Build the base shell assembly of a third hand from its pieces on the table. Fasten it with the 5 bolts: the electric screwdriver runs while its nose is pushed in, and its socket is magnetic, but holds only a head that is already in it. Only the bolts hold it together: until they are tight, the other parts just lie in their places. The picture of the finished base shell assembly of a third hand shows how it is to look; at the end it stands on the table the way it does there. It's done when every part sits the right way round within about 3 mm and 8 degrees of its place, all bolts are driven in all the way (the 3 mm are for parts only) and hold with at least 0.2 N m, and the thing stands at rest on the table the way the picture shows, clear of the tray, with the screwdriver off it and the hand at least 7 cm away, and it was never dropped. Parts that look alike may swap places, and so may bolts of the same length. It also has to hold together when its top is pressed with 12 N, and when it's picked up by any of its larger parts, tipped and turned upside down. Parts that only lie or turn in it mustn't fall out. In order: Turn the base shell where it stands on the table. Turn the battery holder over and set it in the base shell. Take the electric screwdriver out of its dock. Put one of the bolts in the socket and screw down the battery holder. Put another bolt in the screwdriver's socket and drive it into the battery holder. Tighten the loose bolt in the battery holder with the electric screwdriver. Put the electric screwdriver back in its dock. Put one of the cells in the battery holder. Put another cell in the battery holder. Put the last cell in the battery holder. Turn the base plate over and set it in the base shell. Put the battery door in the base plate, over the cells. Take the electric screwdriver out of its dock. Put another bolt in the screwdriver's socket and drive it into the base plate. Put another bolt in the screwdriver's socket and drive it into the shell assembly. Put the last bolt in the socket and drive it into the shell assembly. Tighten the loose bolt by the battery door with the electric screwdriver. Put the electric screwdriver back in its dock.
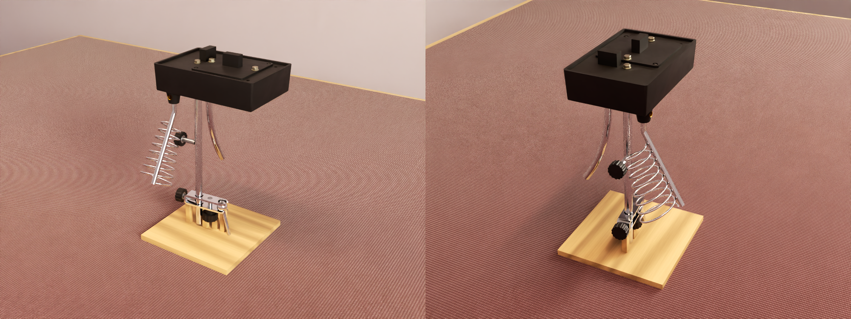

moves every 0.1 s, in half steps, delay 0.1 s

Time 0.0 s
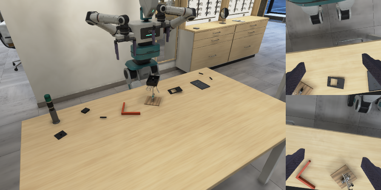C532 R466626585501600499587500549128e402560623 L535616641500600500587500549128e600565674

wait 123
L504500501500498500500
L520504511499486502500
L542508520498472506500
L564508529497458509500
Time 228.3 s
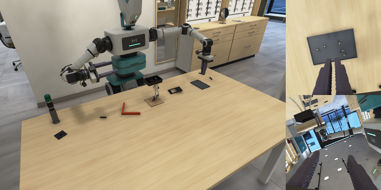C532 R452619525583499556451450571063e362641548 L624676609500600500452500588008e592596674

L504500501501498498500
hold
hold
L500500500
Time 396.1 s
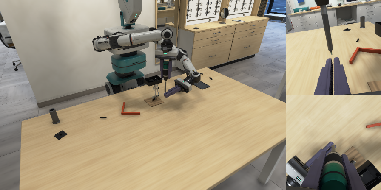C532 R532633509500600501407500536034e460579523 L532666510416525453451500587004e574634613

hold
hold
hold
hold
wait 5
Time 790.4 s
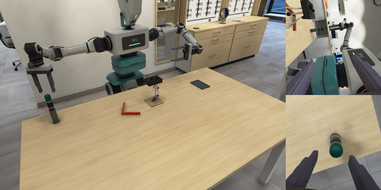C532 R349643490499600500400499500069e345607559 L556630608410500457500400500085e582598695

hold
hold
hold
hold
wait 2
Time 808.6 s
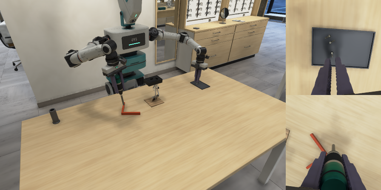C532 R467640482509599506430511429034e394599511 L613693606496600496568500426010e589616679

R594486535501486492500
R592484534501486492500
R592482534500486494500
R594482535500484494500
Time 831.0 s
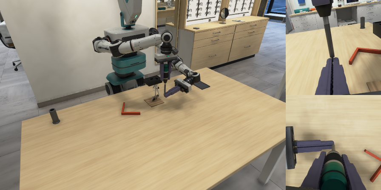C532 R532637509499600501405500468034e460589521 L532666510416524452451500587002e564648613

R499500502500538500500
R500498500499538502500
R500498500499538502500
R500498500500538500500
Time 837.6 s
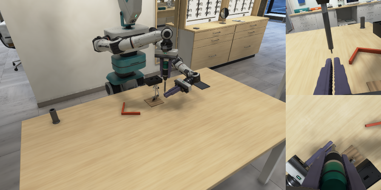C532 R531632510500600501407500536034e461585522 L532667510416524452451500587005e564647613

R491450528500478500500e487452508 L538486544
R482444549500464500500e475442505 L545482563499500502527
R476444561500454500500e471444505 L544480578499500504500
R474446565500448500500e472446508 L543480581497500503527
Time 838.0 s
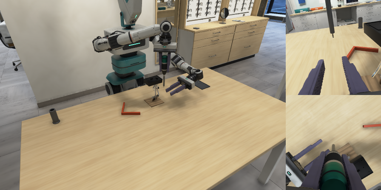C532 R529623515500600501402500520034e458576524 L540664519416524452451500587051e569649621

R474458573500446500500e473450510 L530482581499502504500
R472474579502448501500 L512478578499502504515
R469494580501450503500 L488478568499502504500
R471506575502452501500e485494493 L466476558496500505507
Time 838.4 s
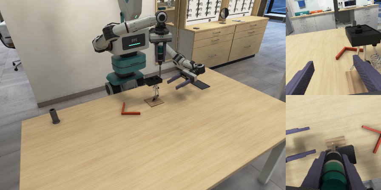C532 R523614533499600500403499476034e451566524 L546659539415522452450500587092e574653642

R478510560502462501500 L445476547
R486506544502474501500 L432480539499502504500
R492502525500486500500 L439484526499502504500
L455486517
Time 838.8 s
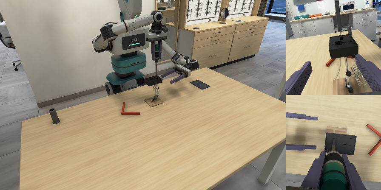C532 R519616544499600500412499453034e450566524 L536654548415519451450500587099e572655652

R500498500 L473492510
L491498503499500502505
hold
hold
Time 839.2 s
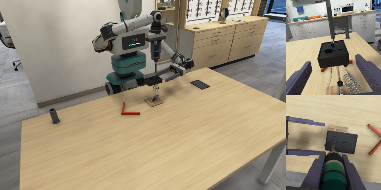C532 R519616545499600500413499451034e450566524 L529653551415518451450500587099e571656655

hold
L500500500500502500497
hold
hold
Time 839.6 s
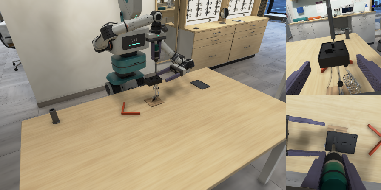C532 R519616545499600500413499451034e450566524 L529653550414518451451500587104e571656655

hold
hold
hold
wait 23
L491500495
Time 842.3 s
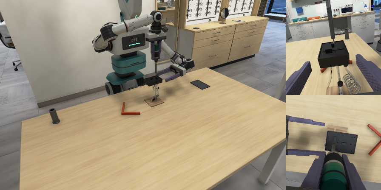C532 R519616545499600500413499451034e450566524 L529653550414518452451500587101e571656654

L475504486
L464506482
L461508483
L467508485
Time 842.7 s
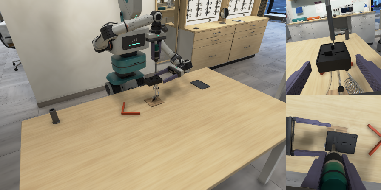C532 R519616545499600500413499451034e450566524 L524654547414518452451500587101e570658652

L471504486
L480502491
L491502497
L498500499500498500500
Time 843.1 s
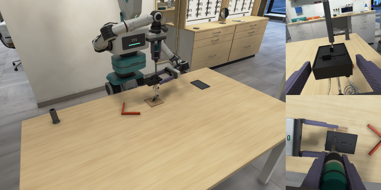C532 R519616545499600500413499451034e450566524 L518655545414518452451500587101e568659650

Le496506501
hold
hold
hold
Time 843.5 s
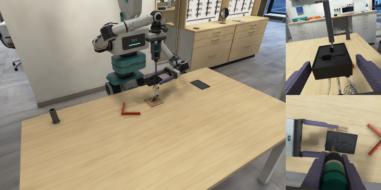C532 R519616545499600500413499451034e450566524 L518655545415518451450500587101e567660650

hold
L500500500
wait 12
L500500500500500500486
hold
hold
hold
hold
hold
L500500500500500500493
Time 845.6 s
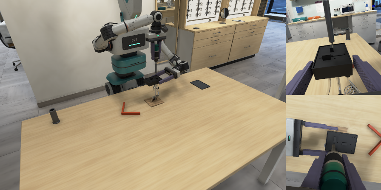C532 R519616545499600500413499451034e450566524 L518655545415518451450500587087e567660650

hold
L500500500500500500497
hold
L499500502500500500496
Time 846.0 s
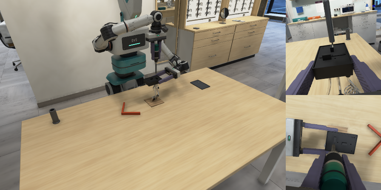C532 R519616545499600500413499451034e450566524 L518655545415518451450500587077e567660650

hold
L499500502500500500490
L499500502500500500490
L499500502500500500490
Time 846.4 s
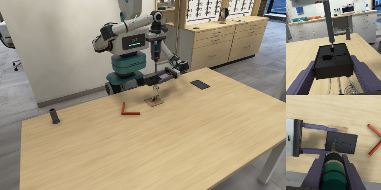C532 R519616545499600500413499451034e450566524 L518655545415518451450500587075e567660650

L500502500
hold
L500506500
L499506502
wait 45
R500510500502500501500
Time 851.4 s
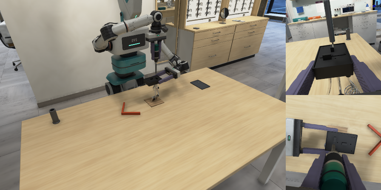C532 R519616545499600500413499451034e450566524 L518655545415517451450500587075e567660650

R499524497
R499526496
R499520497
R498512499
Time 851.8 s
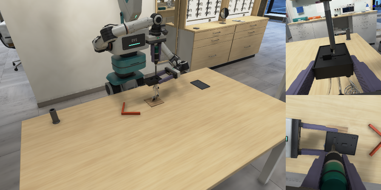C532 R519621545499600501413499451034e450568522 L518655545415517451450500587075e567660650

hold
hold
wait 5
R500500500
R500502500
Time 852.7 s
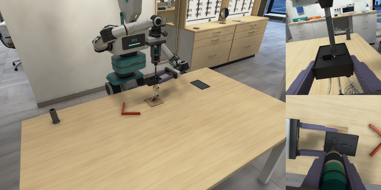C532 R519622545499600501413499451034e449569522 L518655545415517451450500587075e567660650

R500504500
R499504502
hold
hold
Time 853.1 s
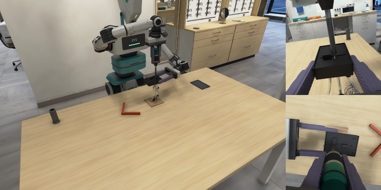C532 R519623545499600500413499451034e449569522 L518655545415517451450500587075e567660650

R500502500
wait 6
R500500500
R499498502
hold
R500500500
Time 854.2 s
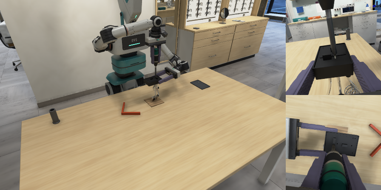C532 R519623545499600501413499451034e449569522 L518655545415517451450500587075e567660650

hold
R500498500
hold
R499498502
hold
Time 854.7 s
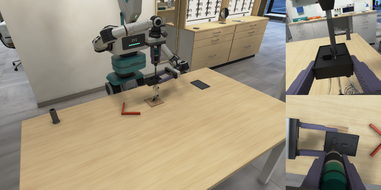C532 R519623545499600501413499451034e449569522 L518655545415517451450500587075e567660650

hold
R499496497
hold
R501496498
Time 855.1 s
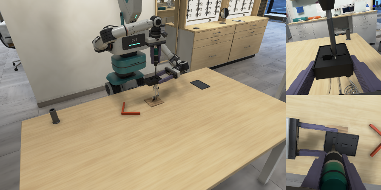C532 R518623545499600501413500451034e449569522 L518655545415517451450500587075e567660650

hold
hold
R499500502
hold
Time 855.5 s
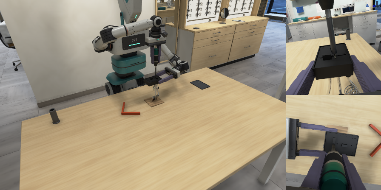C532 R519623545499600501413499451034e449569522 L518655545415517451450500587075e567660650

R500502500
hold
hold
hold
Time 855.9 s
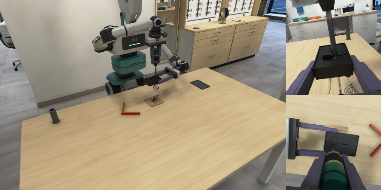C532 R519624545499600501413500451034e449569522 L518655545415517451450500587075e567660650

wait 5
R500500500
R502504501
R500504500
R500504500
R500504500
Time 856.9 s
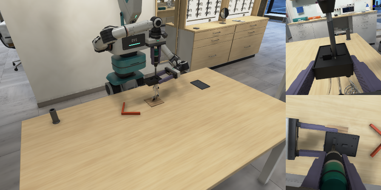C532 R519625545499600501413499451034e449570521 L518655545415517451450500587075e567660650

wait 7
R502504501
hold
R502506501
R500508500
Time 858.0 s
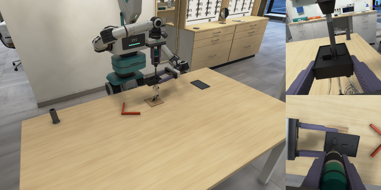C532 R519625545499600501413499451034e449570521 L518655545415517451450500587075e567660650

R500510500
hold
hold
R498508499
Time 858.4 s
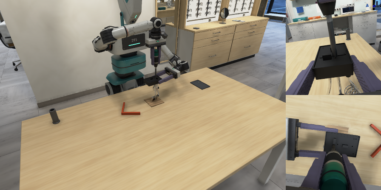C532 R519625545499600501413499451034e449570521 L518655545415517451450500587075e567660650

hold
hold
R501506498
hold
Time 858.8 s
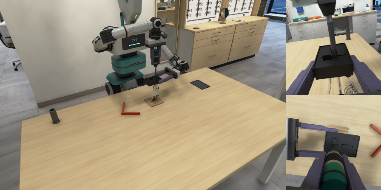C532 R519626545499600501413500451034e449570521 L518655545415517451450500587075e567660650

R501506498
hold
R502506501
R500508500
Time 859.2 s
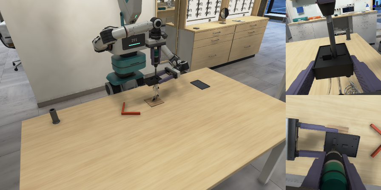C532 R519626545499600501413500451034e449570521 L518655545415517451450500587075e567660650

hold
hold
hold
R500508500
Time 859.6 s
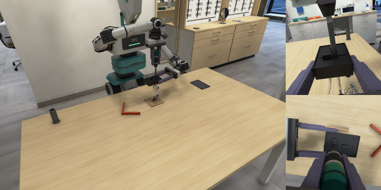C532 R519626545499600501413500451034e449570521 L518655545415517451450500587075e567660650

hold
hold
hold
R500508500
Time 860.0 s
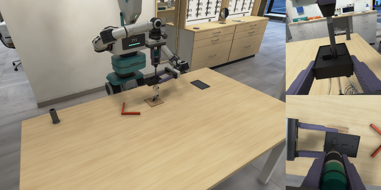C532 R519626545499600501413500451034e449570521 L518655545415517451450500587075e567660650

hold
hold
hold
R498508499
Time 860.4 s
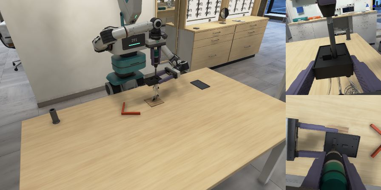C532 R519626545499600501413500451034e449571521 L518655545415517451450500587075e567660650

hold
hold
hold
hold
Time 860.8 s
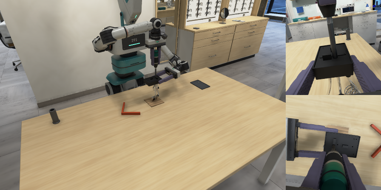C532 R519626545500600501413500451034e449571521 L518655545415517451450500587075e567660650

hold
R501508498
hold
hold
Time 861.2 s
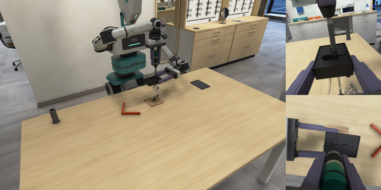C532 R519626545499600501413500451034e449571521 L518655545415517451450500587075e567660650

R501506498
hold
hold
hold
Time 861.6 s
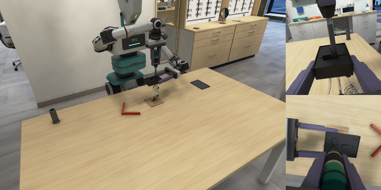C532 R519626545499600501413500451034e449571521 L518655545415517451450500587075e567660650

hold
hold
hold
hold
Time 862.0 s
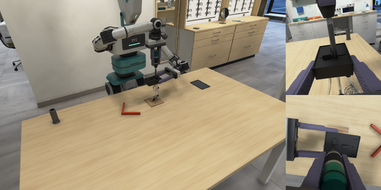C532 R519626545499600501413500451034e449571521 L518655545415517451450500587075e567660650

R499504497
R499502497
R499498497
R501498498
hold
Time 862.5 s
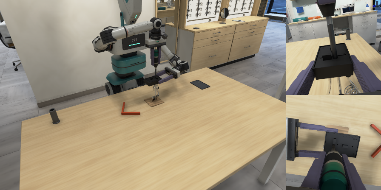C532 R519626545499600501413500451034e449571521 L518655545415517451450500587075e567660650

hold
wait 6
R500494500
R500486500
R500474500
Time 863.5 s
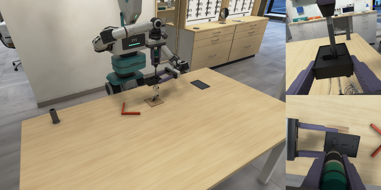C532 R519626545499600501413500451034e449571521 L518655545415517451450500587075e567660650

R499466502
R499466502
R499464497
R499472497
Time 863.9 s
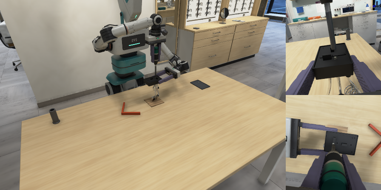C532 R519619545499600501413499451034e449567523 L518655545415517451450500587075e567660650

hold
hold
hold
hold
hold
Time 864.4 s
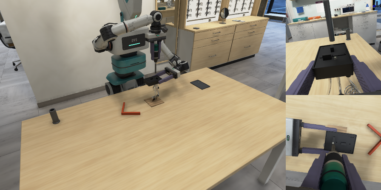C532 R518616545499600501413499451034e449566523 L518655545415517451450500587075e567660650

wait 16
L500506500501502498506
hold
R500498500 L499506502501502498514
hold
L500506500501502498507
L501500498498500499500
